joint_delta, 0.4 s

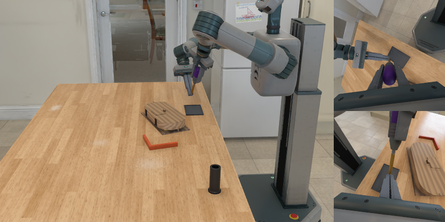R joints 77 59 -83 125 -71 62 -46, 445 -139 854, -16 61 -78, 97 25 0, 2. L joints 121 23 -108 134 -92 42 -28, 423 -64 965, 13 -48 -87, -57 68 -46, 34. Torso joints 594. Base. Camera 646 1947 1562, -3 -93 -36, -100 4 -1

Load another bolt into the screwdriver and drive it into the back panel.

R500500501499502500499501 L491495497499484499510490 B500500500
